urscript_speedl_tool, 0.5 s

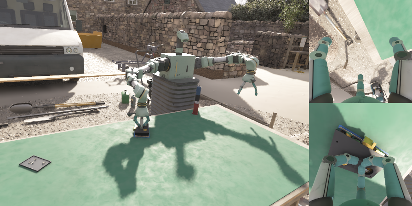R -41 620 1187, 3 100 3, -7 -2 100, 4, tips 0 -13 132, 6 6 130, -6 6 130. L 777 450 1595, 0 100 1, -86 0 -50, 142, tips 0 82 147, 71 -41 147, -71 -41 147. Base. Camera 650, 2 35 94, 100 -7 0

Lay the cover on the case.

speedl(in_tool([0.000, -0.001, 0.001, 0.00, 0.00, 0.00]), a=5) # right
rq_move(213) # right
set_thumb([0.000, -0.021, 0.003]) # right
set_index([0.018, 0.008, 0.004]) # right
set_middle([-0.018, 0.008, 0.004]) # right
speedl(in_tool([0.000, 0.001, 0.000, 0.00, 0.00, 0.00]), a=5) # left
rq_move(0) # left
set_thumb([0.000, 0.000, 0.000]) # left
set_index([0.000, 0.000, 0.000]) # left
set_middle([0.000, 0.000, 0.000]) # left
set_base([0.000, 0.000, 0.000])
